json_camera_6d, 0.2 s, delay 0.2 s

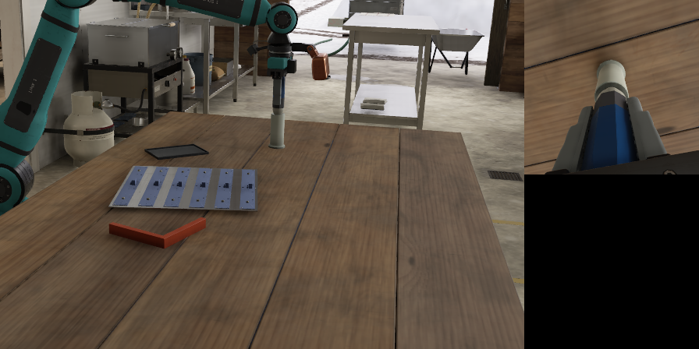R 46 -211 1988, -3 96 29, 23 -28 93, 31. Base. Camera 502, 3 -96 -29
{"arm": {"position": [0.046, -0.211, 1.988], "rotation": [-0.974, -0.091, 0.209, 0.226, -0.279, 0.933], "gripper": 0.031}, "base": [0.000, 0.000, 0.000]}

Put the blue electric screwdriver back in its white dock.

{"arm": {"position": [0.047, -0.211, 1.988], "rotation": [-0.974, -0.092, 0.208, 0.226, -0.278, 0.934], "gripper": 0.043}, "base": [0.000, 0.000, 0.000]}
